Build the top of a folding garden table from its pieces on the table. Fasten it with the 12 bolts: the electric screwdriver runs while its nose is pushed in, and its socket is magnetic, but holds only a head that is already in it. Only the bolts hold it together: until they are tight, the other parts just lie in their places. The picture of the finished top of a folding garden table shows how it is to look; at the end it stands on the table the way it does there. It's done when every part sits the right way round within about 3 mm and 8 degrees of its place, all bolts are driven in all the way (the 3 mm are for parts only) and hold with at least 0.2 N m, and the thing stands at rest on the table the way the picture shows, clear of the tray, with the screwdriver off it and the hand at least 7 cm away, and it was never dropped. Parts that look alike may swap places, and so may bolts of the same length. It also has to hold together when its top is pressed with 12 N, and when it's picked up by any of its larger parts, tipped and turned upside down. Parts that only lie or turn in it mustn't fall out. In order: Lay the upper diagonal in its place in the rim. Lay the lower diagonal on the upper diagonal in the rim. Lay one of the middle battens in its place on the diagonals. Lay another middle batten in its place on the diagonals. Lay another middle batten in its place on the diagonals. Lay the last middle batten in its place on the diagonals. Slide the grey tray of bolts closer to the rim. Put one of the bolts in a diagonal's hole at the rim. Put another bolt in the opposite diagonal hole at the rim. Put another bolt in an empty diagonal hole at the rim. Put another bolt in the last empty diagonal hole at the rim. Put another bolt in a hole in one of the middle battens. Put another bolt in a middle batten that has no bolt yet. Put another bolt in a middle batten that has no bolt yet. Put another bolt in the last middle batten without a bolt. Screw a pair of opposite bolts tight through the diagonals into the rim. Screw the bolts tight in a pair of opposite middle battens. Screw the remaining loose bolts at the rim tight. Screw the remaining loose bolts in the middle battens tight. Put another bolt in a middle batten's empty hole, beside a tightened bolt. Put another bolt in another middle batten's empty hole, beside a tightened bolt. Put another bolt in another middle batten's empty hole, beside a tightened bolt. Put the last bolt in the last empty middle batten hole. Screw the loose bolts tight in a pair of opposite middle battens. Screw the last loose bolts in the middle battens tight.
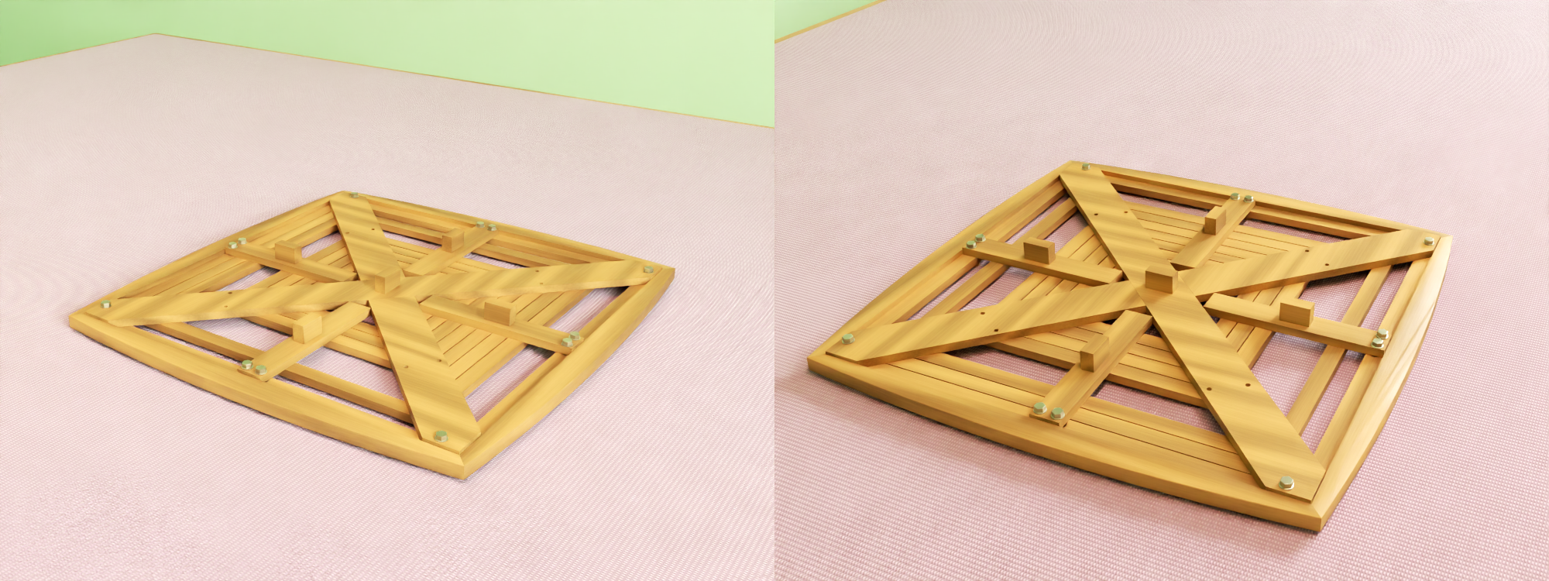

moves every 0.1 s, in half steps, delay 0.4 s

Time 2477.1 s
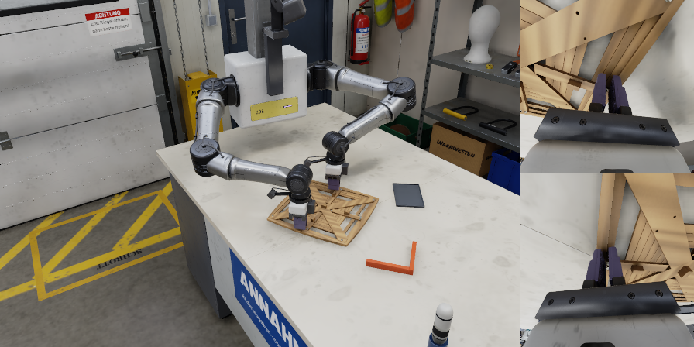C530 R523718533501600500525499597009e447665565 L557718589499600501524499597009e624645629

hold
hold
hold
hold
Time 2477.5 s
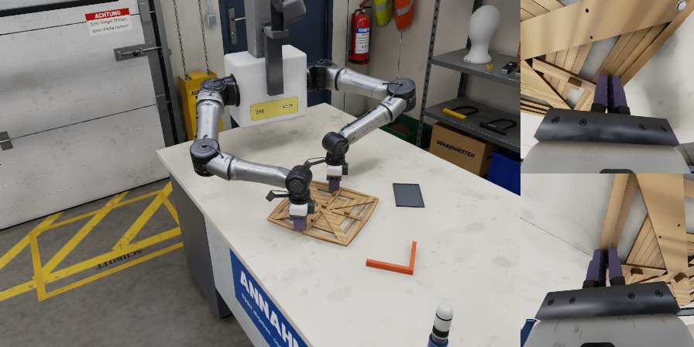C530 R522719533501600501520499598006e447666565 L557719589499600501520499598005e624646629

R502500500500518500500 L502500502500518500500
R504500506500554500500 L504500506500554500500
R506500508500582500500 L506500510500580500500
R508500510500590500500 L508500510500590500500
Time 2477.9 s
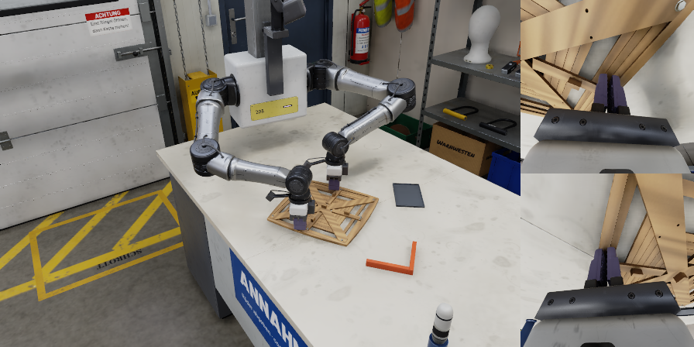C530 R522719533501600501521499598005e447666565 L557719589499600501520499598005e624646629

R508500508500592500500 L508500508500592498500
R510500508500592500500 L510500508500590498500
R508500506500574500500 L508500506502572500500
R504500504500536500500 L504500502502538500500
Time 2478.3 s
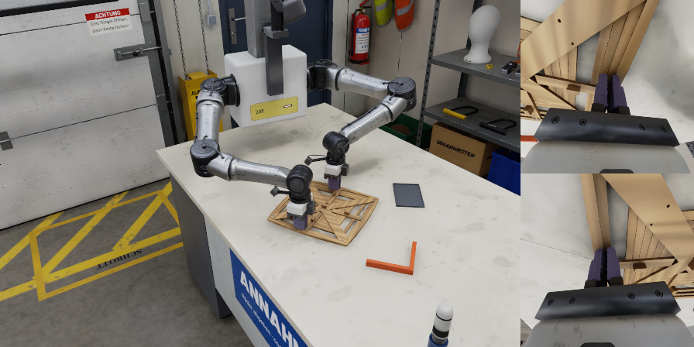C530 R523719534501600500554499584005e447667566 L557719590499600501553499585005e625646630

R502500502500508500514 L500500500500510500515
R500500500500500500504 L500500500500500500505
hold
hold
